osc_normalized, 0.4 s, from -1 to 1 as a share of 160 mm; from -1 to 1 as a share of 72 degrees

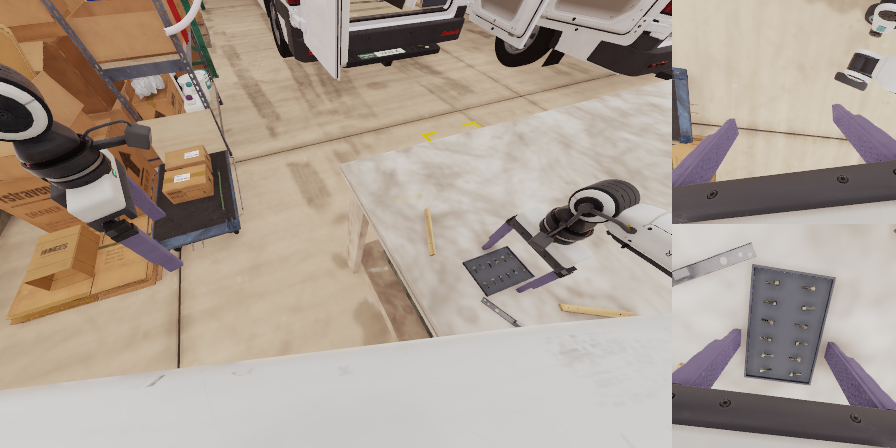R 334 -469 13, 0 0 -100, 97 23 0, 114. L 400 300 183, 0 0 -100, -87 -50 0, 128. Base. Camera 141 -8 554, 56 -6 -82, -11 -99 0

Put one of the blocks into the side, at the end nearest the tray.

[-0.004, 0.000, 0.039, 0.000, 0.000, 0.000, -0.78, 0.000, 0.000, 0.000, 0.000, 0.000, 0.000, -1.00, 0.000, 0.000, 0.000]
